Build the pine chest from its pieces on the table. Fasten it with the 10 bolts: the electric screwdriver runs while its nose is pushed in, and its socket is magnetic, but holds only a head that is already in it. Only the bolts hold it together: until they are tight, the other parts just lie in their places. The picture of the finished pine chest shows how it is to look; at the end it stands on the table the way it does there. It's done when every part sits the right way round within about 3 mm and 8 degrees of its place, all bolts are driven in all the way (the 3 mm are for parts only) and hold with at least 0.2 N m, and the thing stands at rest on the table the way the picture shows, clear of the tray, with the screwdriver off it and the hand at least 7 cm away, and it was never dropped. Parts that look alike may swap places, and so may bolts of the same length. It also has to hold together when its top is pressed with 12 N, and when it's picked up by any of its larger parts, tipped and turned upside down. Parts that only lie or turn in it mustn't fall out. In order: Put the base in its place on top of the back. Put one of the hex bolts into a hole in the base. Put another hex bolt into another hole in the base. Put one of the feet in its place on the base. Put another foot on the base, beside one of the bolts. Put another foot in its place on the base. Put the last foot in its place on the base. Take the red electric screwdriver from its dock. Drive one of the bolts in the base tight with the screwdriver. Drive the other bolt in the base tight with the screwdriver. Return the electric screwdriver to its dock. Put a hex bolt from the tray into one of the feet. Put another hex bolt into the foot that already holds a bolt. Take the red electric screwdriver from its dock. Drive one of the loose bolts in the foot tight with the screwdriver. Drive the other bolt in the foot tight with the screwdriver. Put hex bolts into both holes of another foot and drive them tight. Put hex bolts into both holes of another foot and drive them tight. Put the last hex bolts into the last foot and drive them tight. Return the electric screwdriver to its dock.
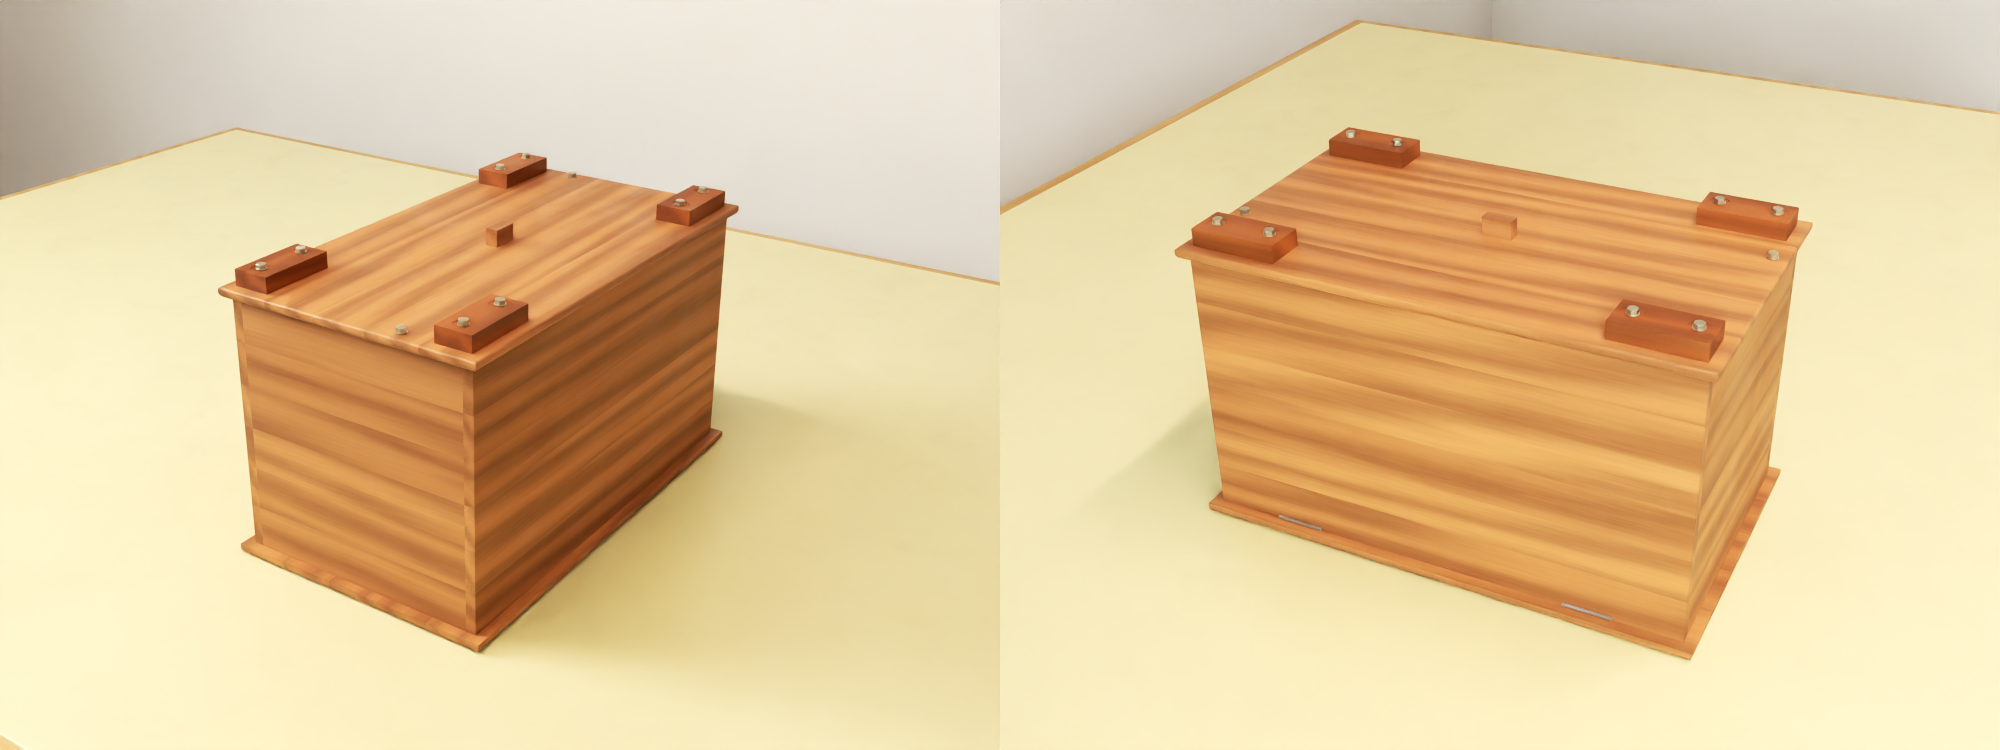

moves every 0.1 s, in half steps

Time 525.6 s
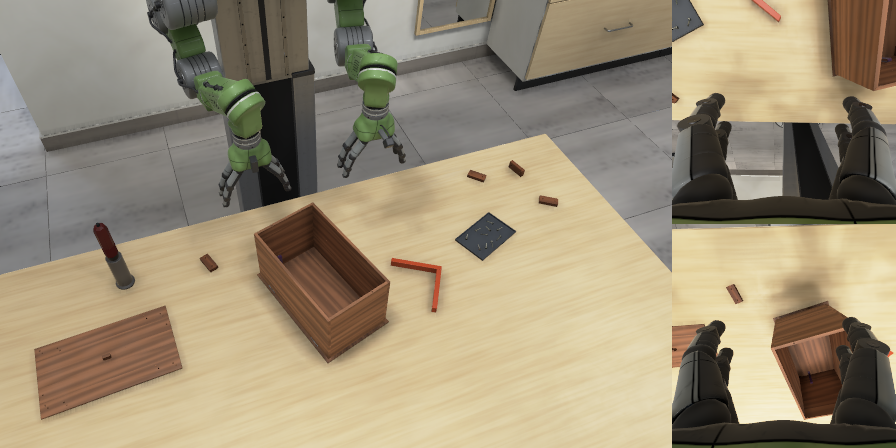C549 R456739483501600501593499537126t518426647i518574647m482574647r482426647e419705544 L525739508500600499406500465126t518574647i518426647m482426647r482574647e512705579

R500500502 L500500502
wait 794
L502498498
L511500492498496500500
L525502482498492498500
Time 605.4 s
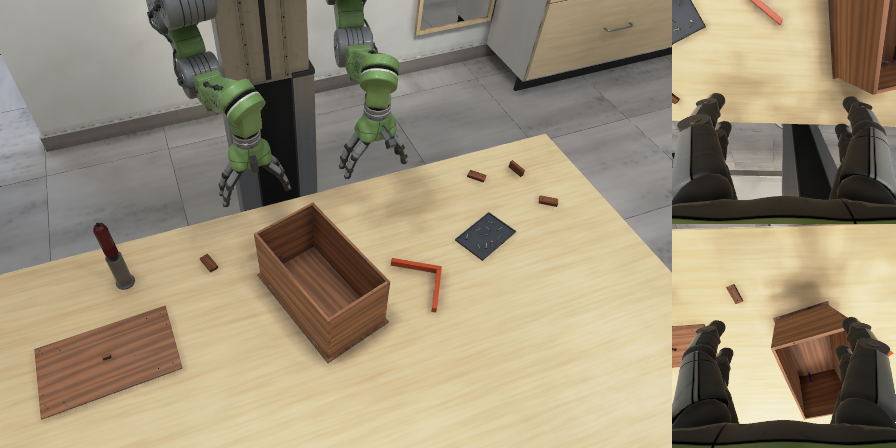C549 R456739483501600501593499537126t518426647i518574647m482574647r482426647e419705544 L526739506500600499407500463126t518574647i518426647m482426647r482574647e512705578

L543506471498490498500
L561506459496486497500
L577510452494484497500
L589510450495482495500
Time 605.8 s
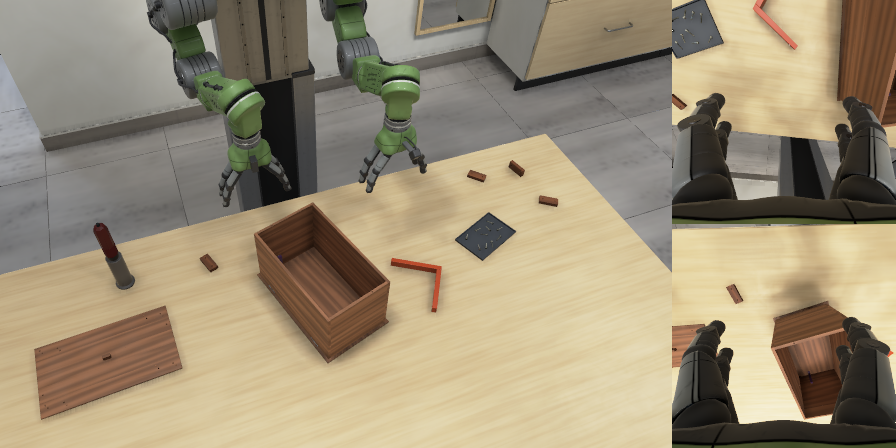C549 R456739483501600501593499537126t518426647i518574647m482574647r482426647e419705544 L540741497502600497411500454126t518574647i518426647m482426647r482574647e515707569

L595508453495484495500e533504445
L598506461495486495500e534494453
L600508470495486495500e537490461
L601510480493486495500
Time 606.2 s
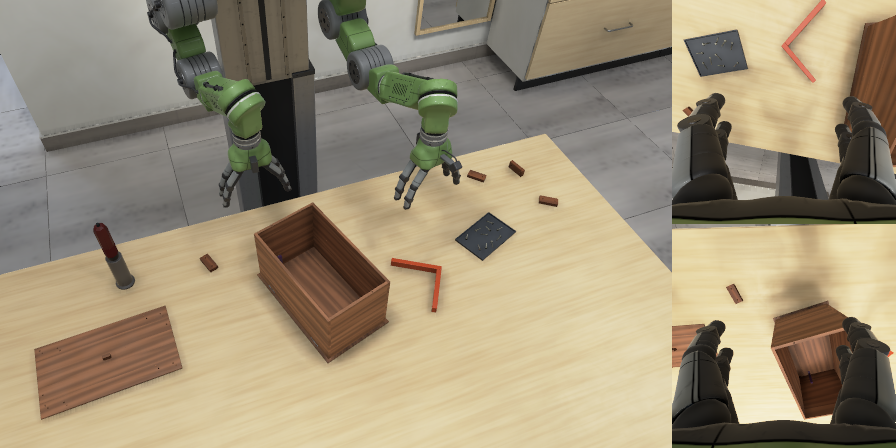C549 R456739483501600501593499537126t518426647i518574647m482574647r482426647e419705544 L561743489504600495417501444126t518574647i518426647m482426647r482574647e523706557

L600510496493486495500
L599510516493486493500
L595510536495484493500
L591512551493482493500
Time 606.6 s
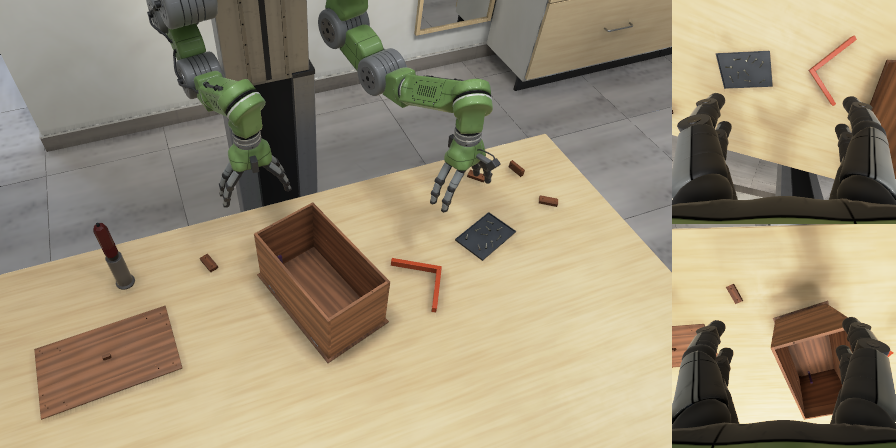C549 R456739483501600501593499537126t518426647i518574647m482574647r482426647e419705545 L581745493508599492424501436126t518574647i518426647m482426647r482574647e530707555

L590514559493480493500
R498498502 L589516563493478493500
L586516567493476491500
L578516566492472489500
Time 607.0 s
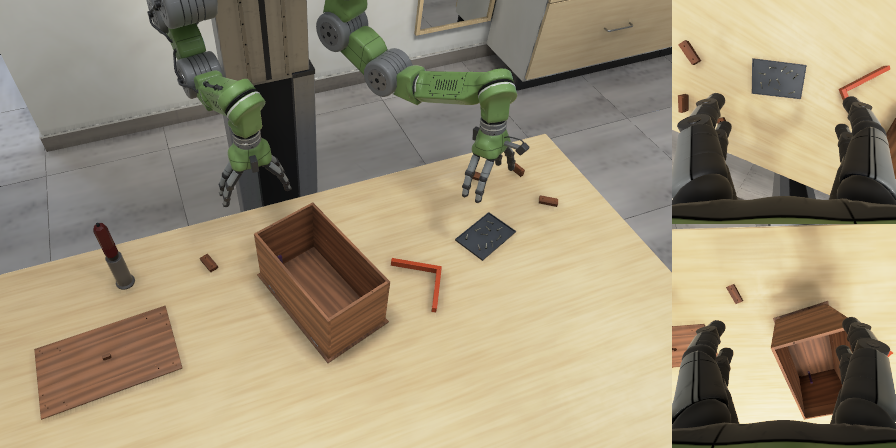C549 R456739483501600501593499537126t518426647i518574647m482574647r482426647e419704545 L600749506514598489435501424126t518574647i518426647m482426647r482574647e534711559

L563514561492470489500
L546510552494472489500
L526508537495480491500
L513504522497488493500
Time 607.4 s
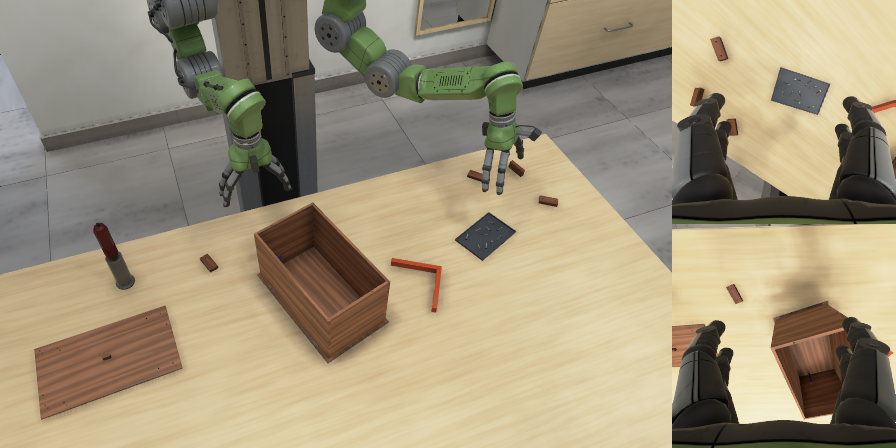C549 R456739483501600501593499537126t518426647i518574647m482574647r482426647e419704544 L609751514522597487449500414126t518574647i518426647m482426647r482574647e535714563

L502502511499494496500
hold
hold
L498498502500500500500
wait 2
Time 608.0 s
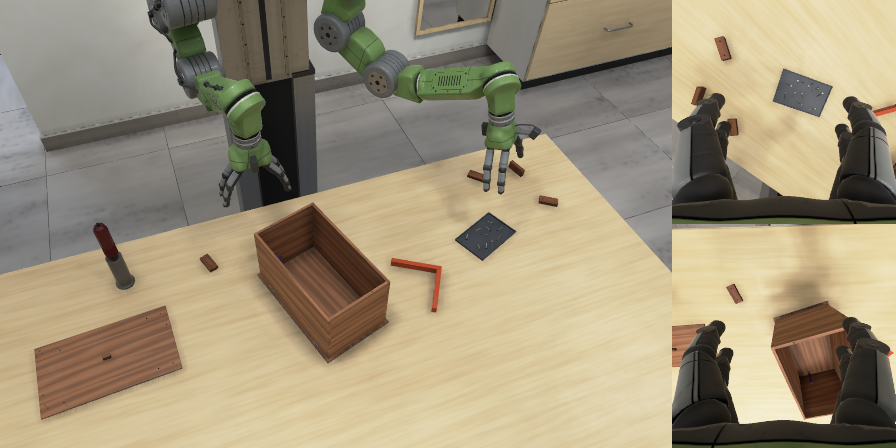C549 R456739483501600501593499537126t518426647i518574647m482574647r482426647e419704544 L610751516524596487451500413126t518574647i518426647m482426647r482574647e534715564

hold
hold
B502496500
B506485500
B512470500
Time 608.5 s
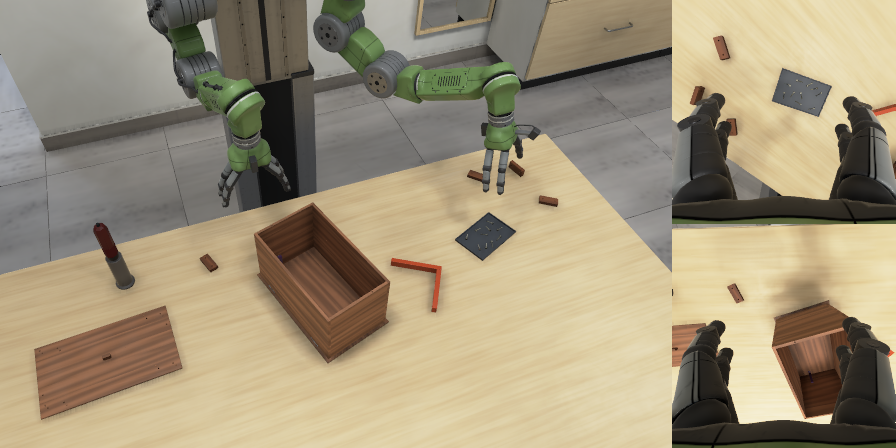C549 R455739482500600501593500537126t518426647i518574647m482574647r482426647e417704543 L609752515523596487451500413126t518574647i518426647m482426647r482574647e532715562

B517458500
L487494490 B519453500
B518456500
B514467500
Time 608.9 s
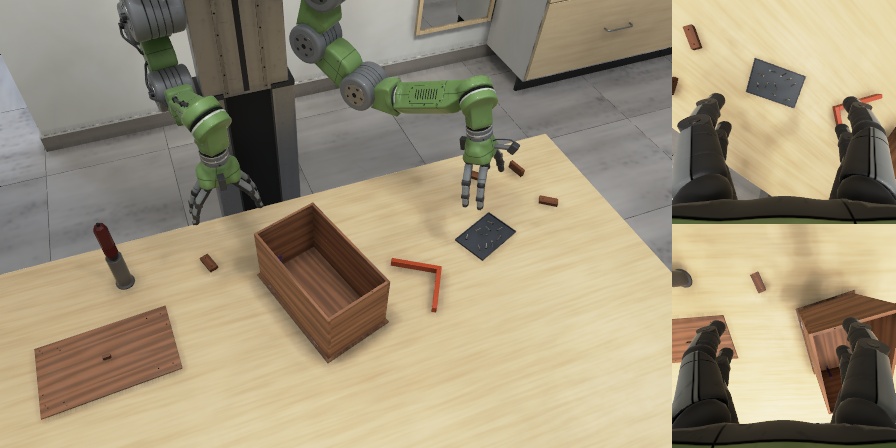C549 R439740467501600501593498536126t518426647i518574647m482574647r482426647e403704530 L593751500524596488451501413126t518574647i518426647m482426647r482574647e518715549

B507484500
hold
hold
hold
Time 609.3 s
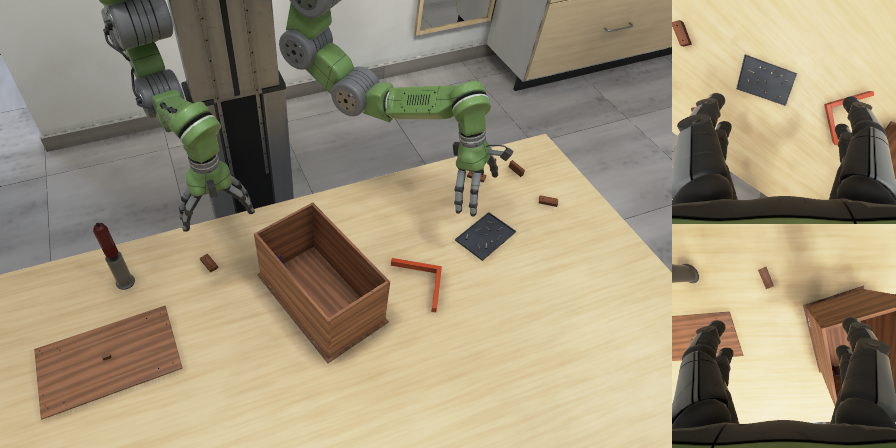C549 R437739465501600501593499537126t518426647i518574647m482574647r482426647e400704527 L591752498524596487451500413126t518574647i518426647m482426647r482574647e515715546

hold
hold
hold
hold
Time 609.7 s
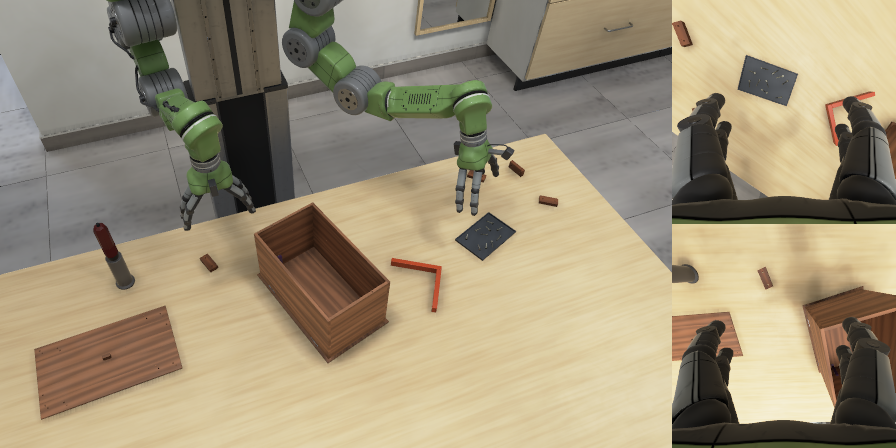C549 R436739464501600501593499537126t518426647i518574647m482574647r482426647e400704526 L590751497524596487451501413126t518574647i518426647m482426647r482574647e515715546

hold
hold
hold
hold
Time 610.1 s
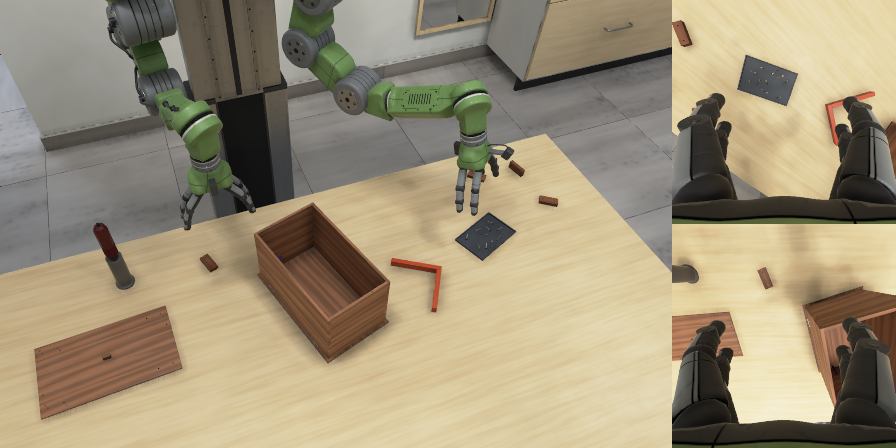C549 R437739465501600501593499537126t518426647i518574647m482574647r482426647e400704526 L591751498524596487451500413126t518574647i518426647m482426647r482574647e515715546

hold
hold
hold
hold
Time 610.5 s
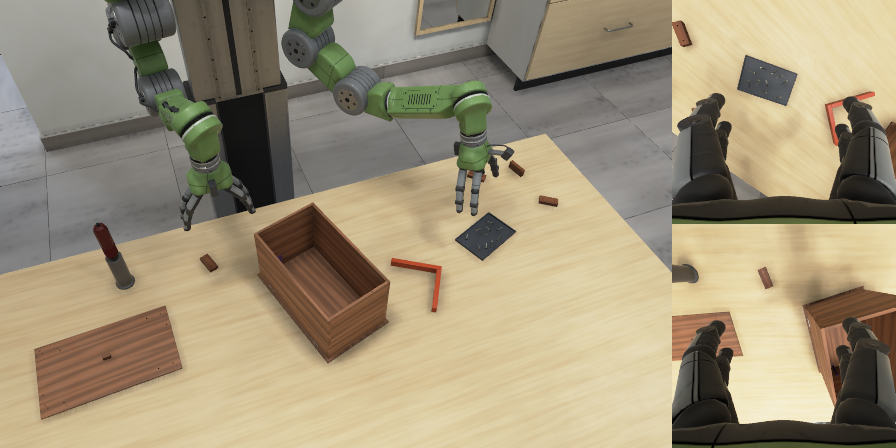C549 R437739464501600501593499537126t518426647i518574647m482574647r482426647e400704526 L591751497524596487451501413126t518574647i518426647m482426647r482574647e515715546

hold
hold
hold
hold
hold
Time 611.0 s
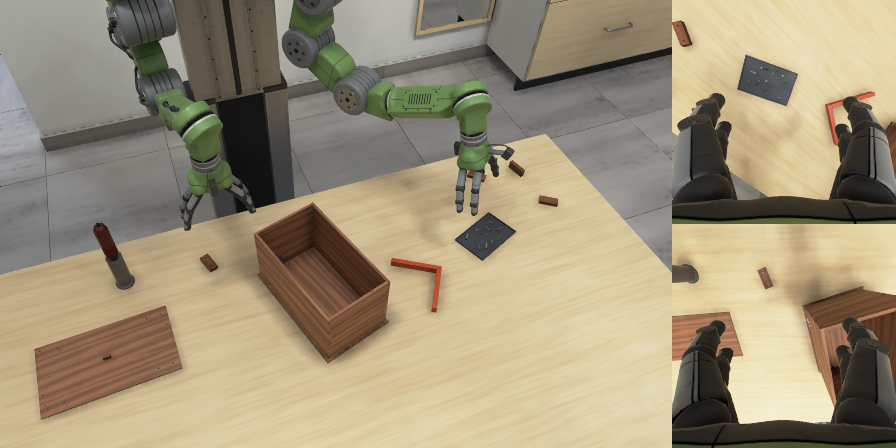C549 R437739465501600501593499537126t518426647i518574647m482574647r482426647e400704526 L591751497524596487451500413126t518574647i518426647m482426647r482574647e515715546

hold
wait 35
R498500500t500501500i500499500m500499500r500501500
R495504491498498502500t500505502i500492503m500492503r500508503
R491510480497494506500t500512504i500482505m500482505r500518505
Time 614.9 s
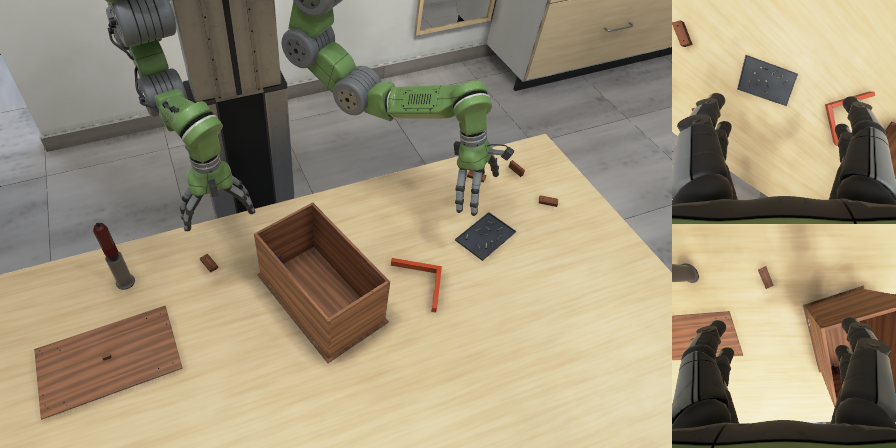C549 R437739464501600501593499537126t518427647i518573647m482573647r482427647e400705526 L591751497524596487451500413126t518574647i518426647m482426647r482574647e515715546

R485524465500486512500t500522504i500468505m500468505r500532505
R478542452501480518500t500519503i500471503m500471503r500529503
R472556439507474521500t500522501i500467499m500467499r500533499
R467564432510468524500t500512498i500482497m500482497r500518497
